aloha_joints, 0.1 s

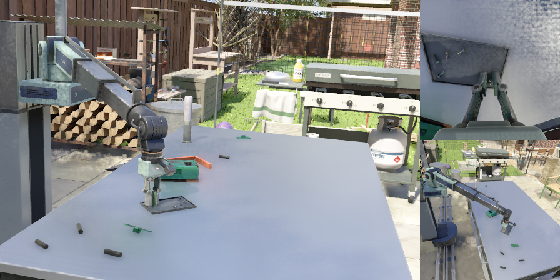R joints 45 80 229 229 0 -80 171, 688 -642 18, 2 -1 -100, -59 -81 0, 11. Torso joints 675. Base. Camera 1145 -2028 555, -20 95 -23, 98 21 5
[0.788, 1.396, 0.229, 0.229, 0.000, -1.389, 2.978, 0.12, 0.675, 0.000, 0.000, 0.000]

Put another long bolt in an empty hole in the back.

[0.788, 1.395, 0.229, 0.229, -0.001, -1.390, 2.982, 0.06, 0.675, 0.000, 0.000, 0.000]
